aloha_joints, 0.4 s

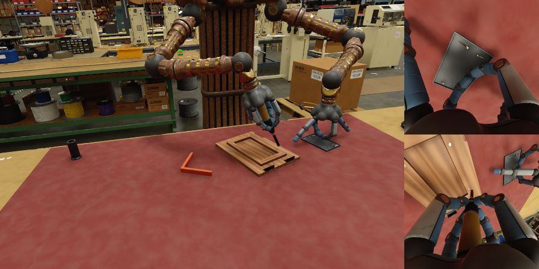R joints 41 63 -87 100 72 -74 11, 704 -36 151, 10 41 -91, 70 62 36, 25, tips 0 -23 178, 22 -2 177, 2 22 178, -21 4 178. L joints 53 72 -109 99 68 -75 57, 643 270 14, 0 0 -100, -100 -9 0, 5, tips 0 13 163, 146 0 157, 0 -12 163, -146 0 157. Torso joints 360. Base. Camera 1595 -454 589, -89 13 -44, 17 98 -5
[0.929, 1.249, -1.908, 1.722, 1.183, -1.304, 0.994, 0.03, 0.000, 0.013, 0.163, 0.146, 0.000, 0.157, 0.000, -0.012, 0.163, -0.146, 0.000, 0.157, 0.717, 1.103, -1.517, 1.738, 1.257, -1.283, 0.194, 0.13, 0.000, -0.023, 0.178, 0.022, -0.002, 0.177, 0.002, 0.022, 0.178, -0.021, 0.004, 0.178, 0.360, 0.000, 0.000, 0.000]

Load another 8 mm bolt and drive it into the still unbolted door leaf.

[0.929, 1.238, -1.916, 1.711, 1.171, -1.293, 0.977, 0.03, 0.000, 0.012, 0.163, 0.145, 0.000, 0.158, 0.000, -0.012, 0.163, -0.146, 0.000, 0.158, 0.717, 1.104, -1.517, 1.739, 1.258, -1.285, 0.194, 0.05, 0.000, 0.004, 0.162, -0.013, 0.001, 0.153, -0.003, -0.014, 0.153, 0.018, -0.002, 0.150, 0.361, 0.000, 0.000, 0.000]
